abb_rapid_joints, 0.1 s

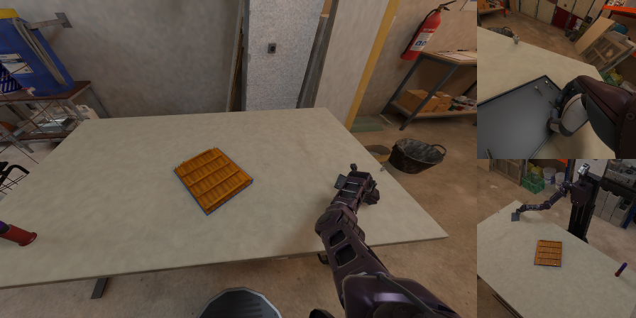R joints 40 17 52 49 -51 -56 77, 470 -583 1, 29 -11 -95, -36 -93 0, 6, tips 14 26 90, 15 53 91, 5 37 62, -8 34 55, -18 33 50. Torso joints 668. Base. Head -5 45. Camera 132 -10 631, 70 -6 -71, -9 -100 0
MoveAbsJ [39.7,17.4,52.2,48.6,-50.7,-56.4,77.0], vmax, fine, tool0;
g_MoveTo 6.3;
Set_thumb [14.2,25.9,90.0];
Set_index [14.9,53.1,91.2];
Set_middle [5.2,36.6,62.3];
Set_ring [-8.0,34.1,55.0];
Set_little [-17.7,32.7,49.8];
Set_torso [668.4];
Set_base [0.0,0.0,0.0];
Set_head [-5.2,45.5];

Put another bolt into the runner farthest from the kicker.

MoveAbsJ [39.6,17.6,52.3,47.8,-50.7,-55.9,77.5], vmax, fine, tool0;
Set_thumb [14.3,25.8,90.0];
Set_index [14.8,52.5,91.1];
Set_middle [4.8,36.8,62.0];
Set_ring [-8.1,34.2,54.1];
Set_little [-17.7,33.0,49.3];
Set_base [0.1,-0.1,0.0];
